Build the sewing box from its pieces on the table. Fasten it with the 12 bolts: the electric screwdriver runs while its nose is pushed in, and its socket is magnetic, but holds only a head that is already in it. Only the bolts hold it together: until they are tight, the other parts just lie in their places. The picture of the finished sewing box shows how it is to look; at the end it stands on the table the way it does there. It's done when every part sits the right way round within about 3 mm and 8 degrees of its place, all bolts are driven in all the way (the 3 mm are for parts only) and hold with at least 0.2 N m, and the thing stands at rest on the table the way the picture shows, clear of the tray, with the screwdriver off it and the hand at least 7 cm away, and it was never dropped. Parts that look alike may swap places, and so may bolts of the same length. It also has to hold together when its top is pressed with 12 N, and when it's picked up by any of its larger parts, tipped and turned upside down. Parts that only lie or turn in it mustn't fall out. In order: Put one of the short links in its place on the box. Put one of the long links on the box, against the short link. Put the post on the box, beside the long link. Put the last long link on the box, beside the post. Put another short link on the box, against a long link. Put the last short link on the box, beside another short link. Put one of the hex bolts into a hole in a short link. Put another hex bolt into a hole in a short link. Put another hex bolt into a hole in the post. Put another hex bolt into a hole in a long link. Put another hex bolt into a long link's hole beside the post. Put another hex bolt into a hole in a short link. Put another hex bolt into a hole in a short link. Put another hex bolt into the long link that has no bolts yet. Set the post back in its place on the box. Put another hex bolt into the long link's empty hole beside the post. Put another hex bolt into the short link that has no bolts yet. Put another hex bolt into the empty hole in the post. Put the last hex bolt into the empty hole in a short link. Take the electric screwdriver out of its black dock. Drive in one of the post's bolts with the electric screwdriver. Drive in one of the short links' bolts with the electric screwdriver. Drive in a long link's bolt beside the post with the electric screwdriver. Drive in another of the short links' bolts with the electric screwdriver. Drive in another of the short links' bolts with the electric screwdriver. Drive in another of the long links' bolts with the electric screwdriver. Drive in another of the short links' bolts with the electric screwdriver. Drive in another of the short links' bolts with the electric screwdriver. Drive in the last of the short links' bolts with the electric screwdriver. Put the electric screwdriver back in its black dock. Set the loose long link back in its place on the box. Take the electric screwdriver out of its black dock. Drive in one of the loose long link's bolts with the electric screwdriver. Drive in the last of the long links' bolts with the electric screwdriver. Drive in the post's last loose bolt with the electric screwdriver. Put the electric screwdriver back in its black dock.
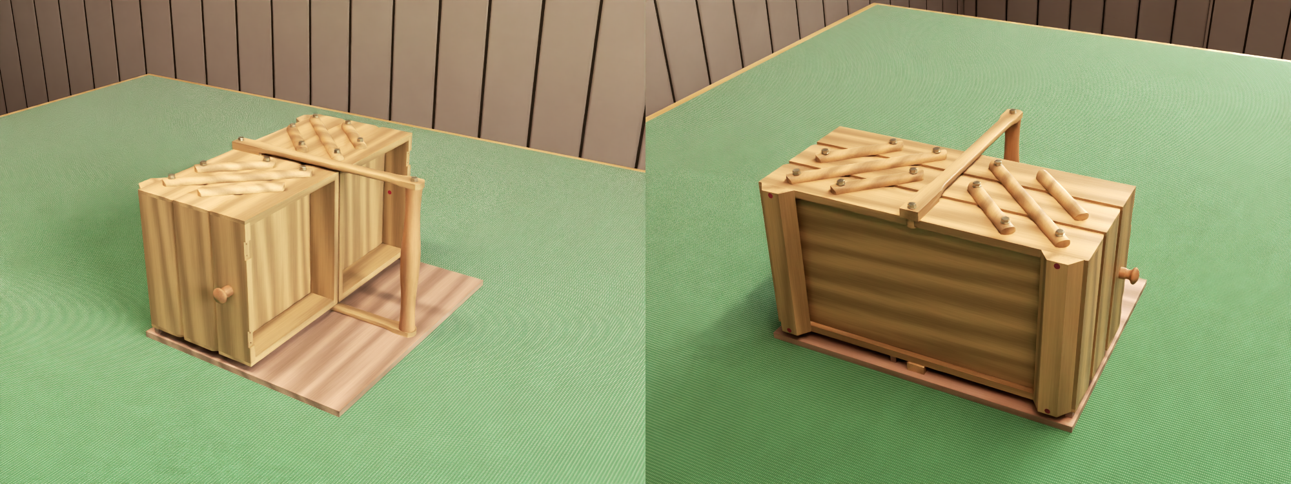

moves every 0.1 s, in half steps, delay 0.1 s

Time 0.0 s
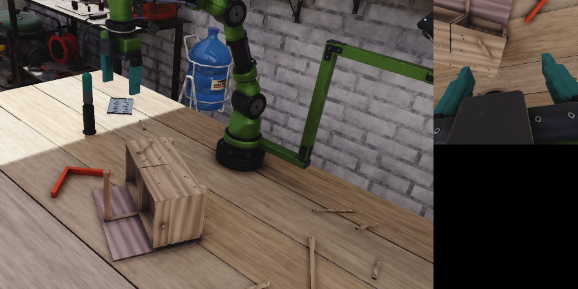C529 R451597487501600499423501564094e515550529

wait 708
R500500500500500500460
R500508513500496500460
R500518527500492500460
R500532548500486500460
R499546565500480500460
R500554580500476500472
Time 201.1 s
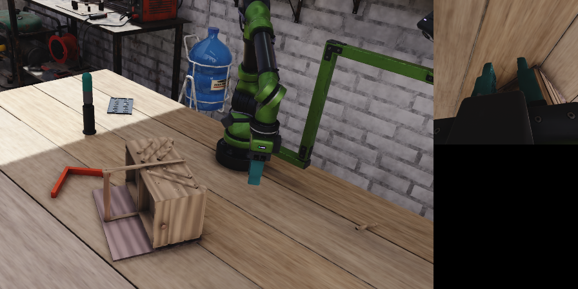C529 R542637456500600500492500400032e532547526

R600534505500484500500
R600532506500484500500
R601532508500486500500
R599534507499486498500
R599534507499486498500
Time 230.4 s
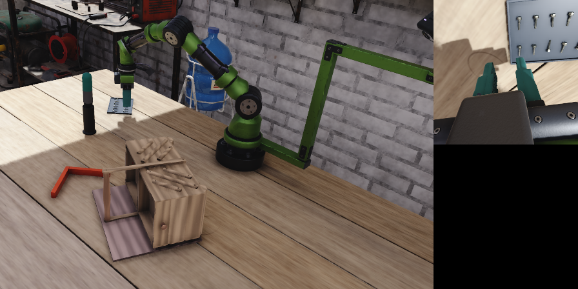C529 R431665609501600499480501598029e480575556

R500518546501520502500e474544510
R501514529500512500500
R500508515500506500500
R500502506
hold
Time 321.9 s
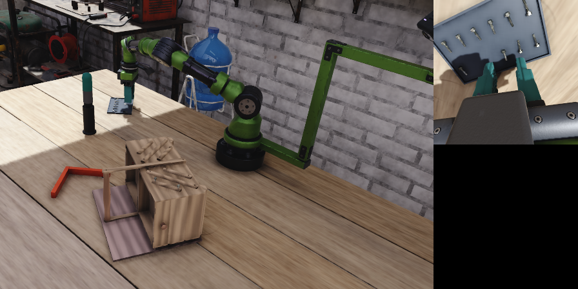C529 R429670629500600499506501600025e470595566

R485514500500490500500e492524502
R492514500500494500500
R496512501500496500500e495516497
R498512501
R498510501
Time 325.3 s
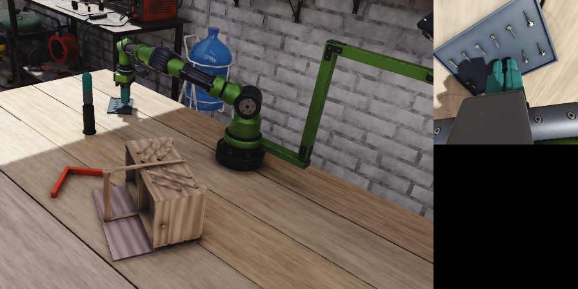C529 R425672628500600499523501597006e468602564

R498498492500538500500
R498500492500536500500
R497500490500534500500e494512487
R497500490500532500500
R498500494500528500500
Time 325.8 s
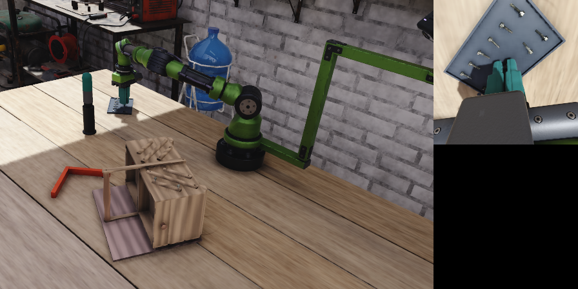C529 R425672626499600499554501584006e466604561

R499498496500522500500
R499498496500514500500
R499500496500508500500
hold
hold
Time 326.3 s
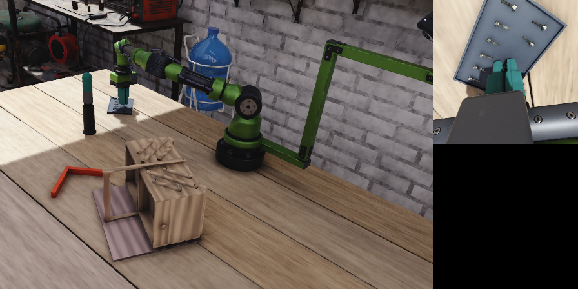C529 R424671624499600499568501573006e466605559

hold
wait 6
Re504484507
Re510470512
Re513466515
Re514468517
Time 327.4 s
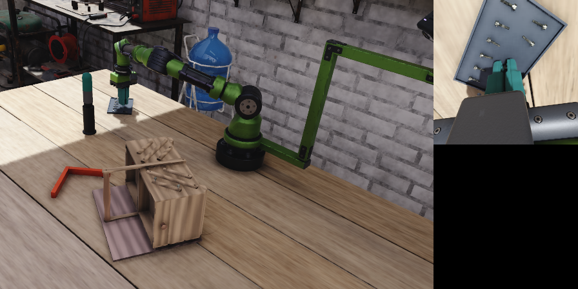C529 R424672624499600499568501573006e467602560

Re511474515
hold
hold
hold
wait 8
R500500500500502500500
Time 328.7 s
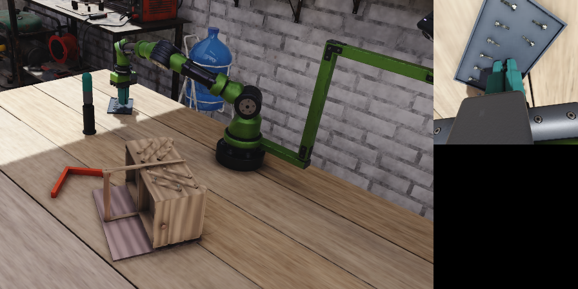C529 R424672624500600499568501573006e469597563

R500500500500506500500
R500500500500512500500
R500500500500522500500
R502500499500530500500
R500500500500536500500
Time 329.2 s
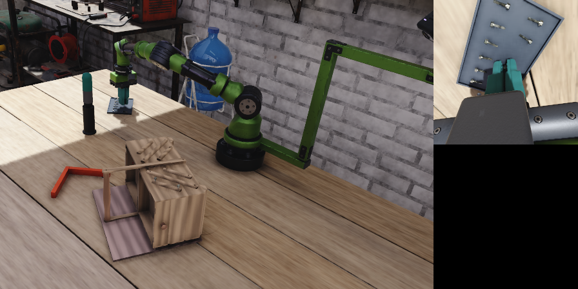C529 R424671624499600499577501564006e469597563

R500502500500538500500
R499502498500538500500
R500500500500538500500
R500500500500538500500
R500500500500538500500
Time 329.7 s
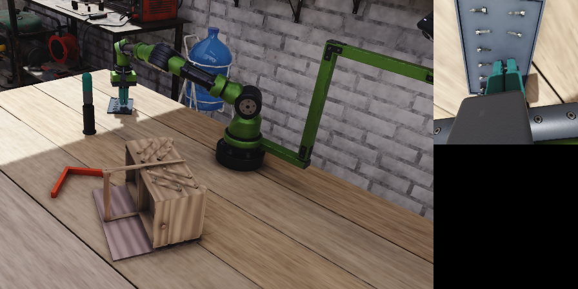C529 R424672624500600500594501534006e468599562

R500500500500538500500
R500500500500538500500
R500502500500536500500
R500500500500536500500
R500500500500538500500
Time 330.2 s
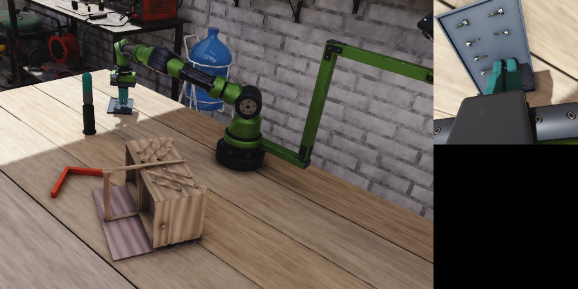C529 R424672624500600500600500499006e467601561

R500500500500538500500
R500500500500538500500e496514495
R500500500500538500500
R500500500501538502500
R500502500500538500500
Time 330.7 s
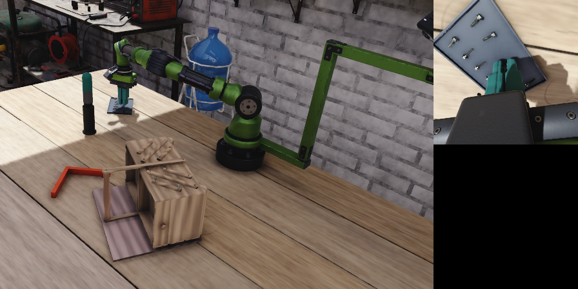C529 R424672624500600500593500464006e466604560

R500502500500538500500
R500500500500538500500
R500500500500536500500
R500500500500536500500
R500500500500538500500
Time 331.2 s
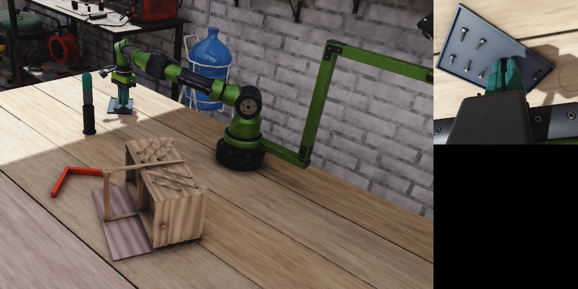C529 R424672624500600500576500435006e466606559

R500502500500538500500e496516495
R501502502500538500500
R500500500500538500500
R500500500500538500500
R500502500500538500500
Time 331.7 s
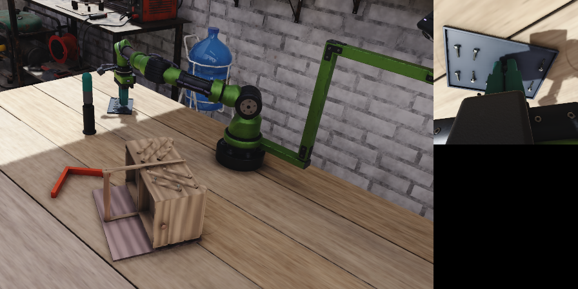C529 R424672624500600500548500412006e465609558

R500502500500538500500
R500502500500536500500
R500504500500532500500
R500504500500526500500
R500506500500520500500
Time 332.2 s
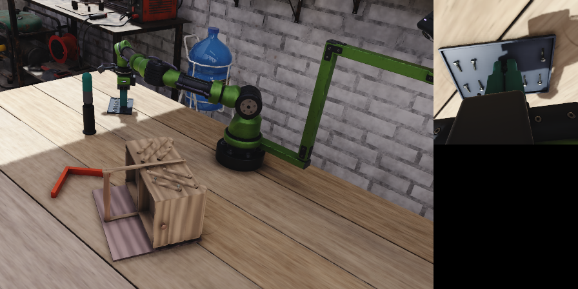C529 R424673624500600500517500401006e465611558

R500508500500514500500
R500510500
R500512500
R500510500
hold
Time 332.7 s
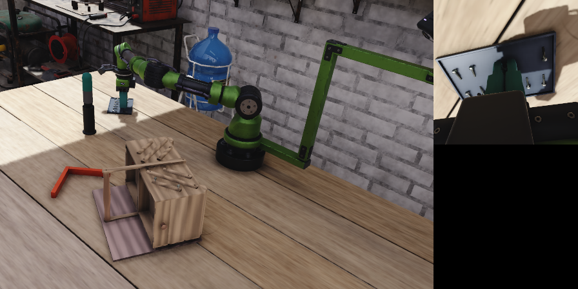C529 R424675624500600500509500400006e464613558

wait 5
R500502500500500500514
R500502500500500500506
hold
hold
hold
hold
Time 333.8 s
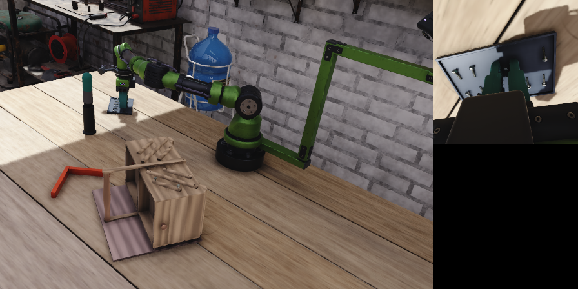C529 R424675624500600500508500400012e464613558

hold
R500500500
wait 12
Re503486501
Re506468505
Re509460508
Re510460512
Re510462513
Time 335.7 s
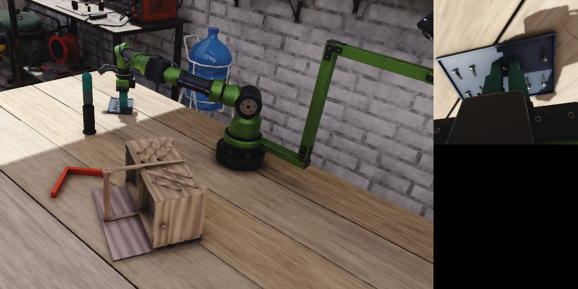C529 R424675624500600500509500400012e465607559

Re513464515
hold
hold
hold
hold
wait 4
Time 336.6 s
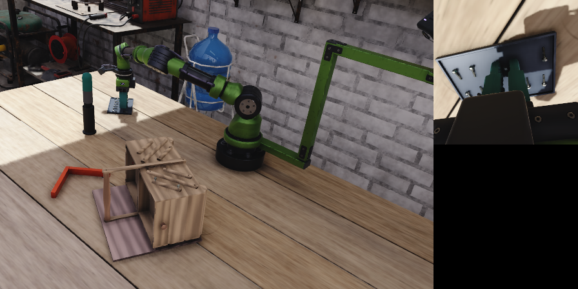C529 R424675624500600500509500400012e467601562

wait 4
R500494500501500502500
R500484500499500504500
R502478499500500513517
R503484501499500523500
R500488500497500530500
R500492500496500535500
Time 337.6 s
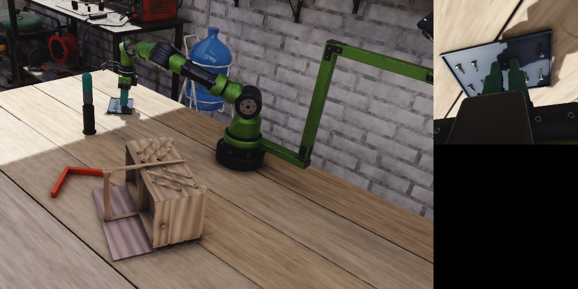C529 R424672624490600500509500400012e469595560

R500494500497500537500e516464497
R502494499497500537500e511476496
R502494499496500535500e508484498
R501494502496500535500e505490503
R501494502497500537500e504494507
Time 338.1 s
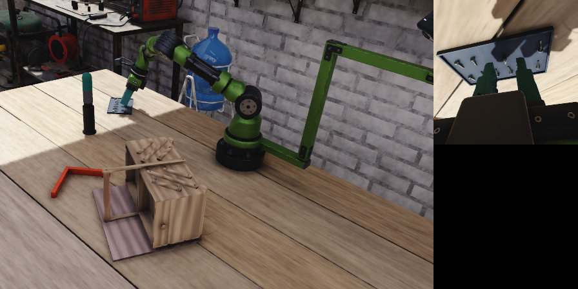C529 R424670624459591496508500400029e472587559

R503492501497500537500e502500508
R503492501497500537500e499506511
R503492501497500537500e498510515
R504494499496500535500e497514516
R504492499496500535500e495520516
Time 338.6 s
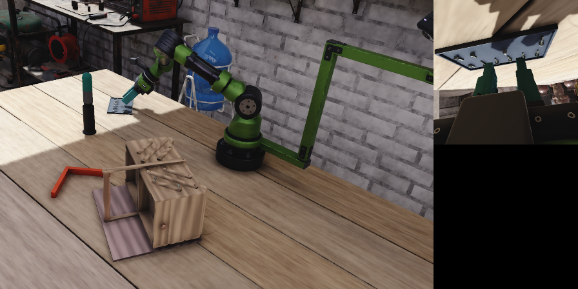C529 R425667625431572494508500400029e473587561

R504494499497500532500e492524515
R504496499498500526500e491528511
R504496499498500520500e492526507
R503496501498500513500e493522504
hold
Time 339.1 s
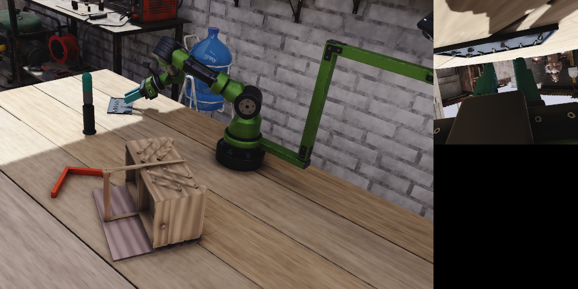C529 R426666625414551493508500400029e471593564

R500500500501500502500
R500500500501500502500
hold
hold
hold
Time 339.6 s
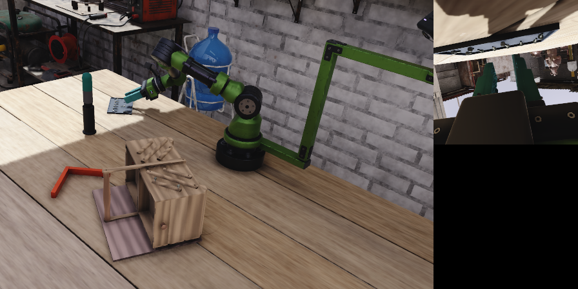C529 R426666625413548493508500400029e470595565

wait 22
R498504501500500500483e494510495
R494512500500504500500
R491518499e487526485
R491518499500504500500e486530483
R493514498500504500500e488528483
R495512497e490524487
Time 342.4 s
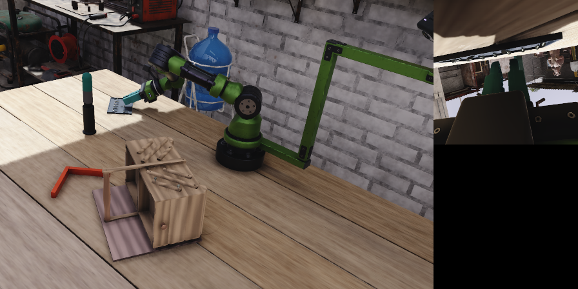C529 R425669625413548495506499400012e468600562

R496510499e493524490
R496510501e493524492
R496508499
R496508499
hold
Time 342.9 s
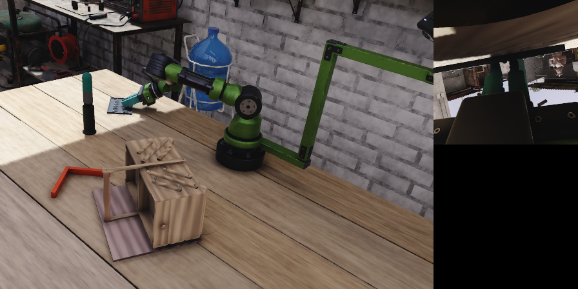C529 R423671624412548496505499400012e466606560

hold
R500502500
R500502500500500500488
hold
hold
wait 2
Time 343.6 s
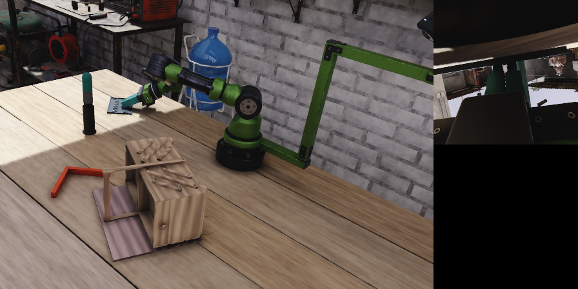C529 R423672625412548496504500400006e466606560

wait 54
R499500498
R499486498
R502468493499498498500
R506456471498488494500e505468482
R508456445495476489500
R510460430494470487500
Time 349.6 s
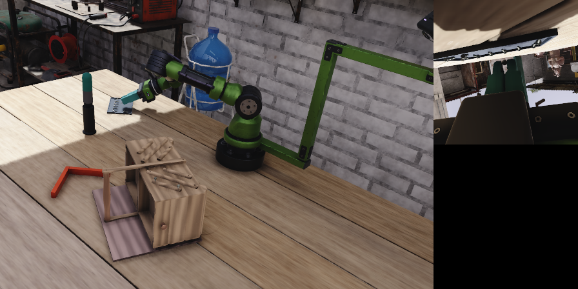C529 R424666622413550492508499400006e466602558

R510464426496466489500
R512470425496464489500
R512470425496462489500
R512468425499462490500
R513466427500462492500
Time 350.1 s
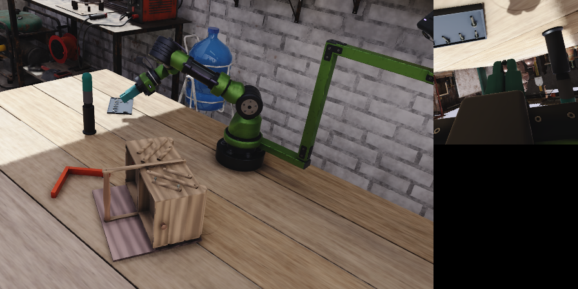C529 R427657603426558466537493407006e470589552

R516468430500462494500e520460483
R515468433501462496500
R515468435503462497500
R513468433501460497500
R513470435501462497500
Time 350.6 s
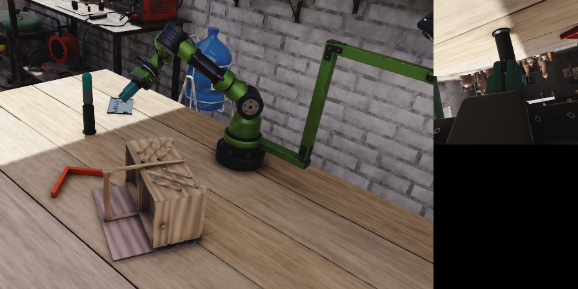C529 R431648584444562445565492425006e476578548

R511472436504462499500
R512472438504462501500
R513472440504462501500
R513470441505464503500
R514472443503464503500
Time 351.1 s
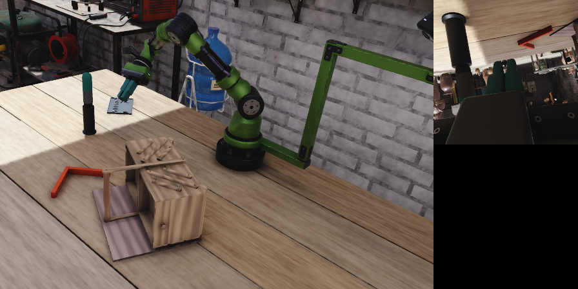C529 R434641567466565432587494451006e483569543

R514472445504464505500
R514472443506462505500
R512474446506462506500
R513476448504464507500
R514474450504464507500e520486483
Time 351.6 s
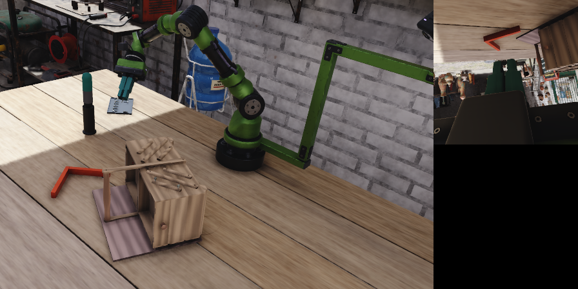C529 R438633552488568427599500483006e491563540

R512474450505464509500
R510474451505464511500
R510474451505466511500
R510474453505466511500
R511474455505466511500
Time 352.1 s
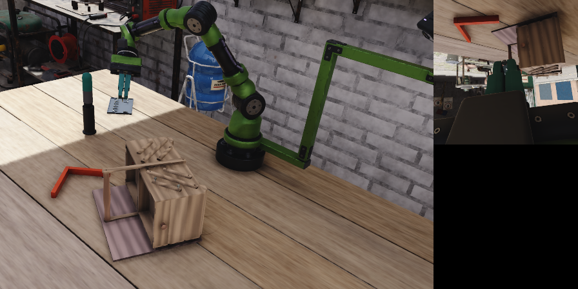C529 R441626538505571430598509516006e497558536

R511476455505466511500
R510476453504466513500
R510478453506466513500
R509478453509466514500
R508480451509466514500
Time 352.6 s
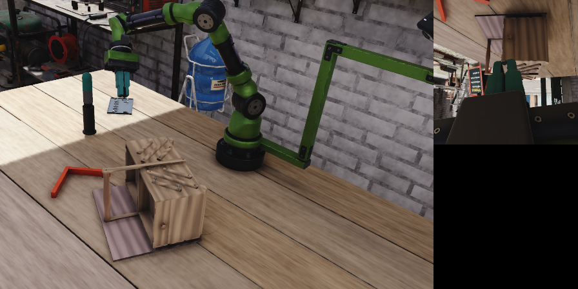C529 R444620526518576438587518547006e503555533

R508482451509468514500
R507484454509468514500
R507482454507468517500
R507486456505468517500
R505490456505468517500
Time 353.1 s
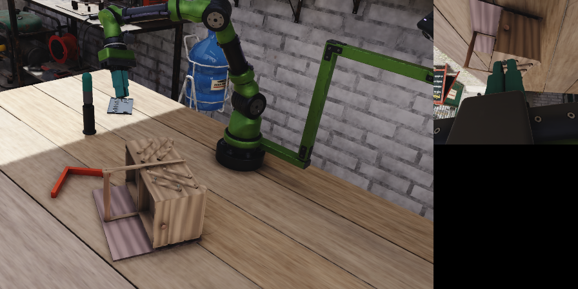C529 R446615513524584451565523572006e508553530

R505494456505468515500
R505496455505468517500
R505496455503468518500
R507498454503468518500
R507500454503468518500
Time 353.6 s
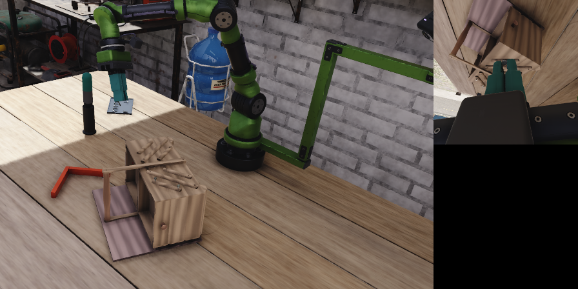C529 R448613501523590462537528589006e511552527

R507502454503468518500
R505504456502468518500
R503506455500468519500
R502508453500468521500
R502508451500468521500
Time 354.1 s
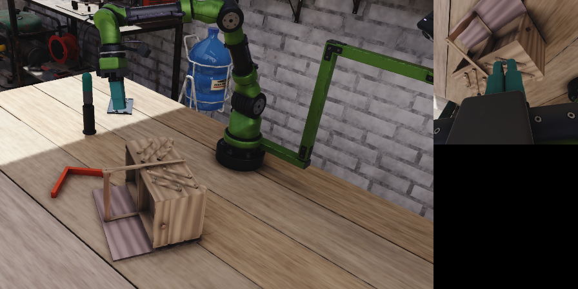C529 R449614489518594470504529596006e514552524

R504510453498470520500
R504512453498470520500
R504514453498470521500
R504516453501470523500
R502516451501470523500
